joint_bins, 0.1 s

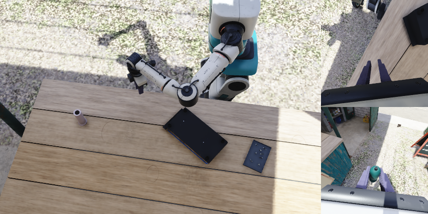R joints 68 64 -45 115 64 -80 37, 571 -309 338, 70 8 -71, 11 -99 0, 31. L joints 75 56 -79 95 81 -89 71, 483 318 117, 1 0 -100, -54 84 0, 25. Torso joints 366. Base. Camera 244 1194 1661, 7 -45 -89, -100 -8 -4

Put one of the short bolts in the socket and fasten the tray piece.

131 124 122 126 126 129 130 41 126 132 128 129 128 130 128 50 130 128 128 136
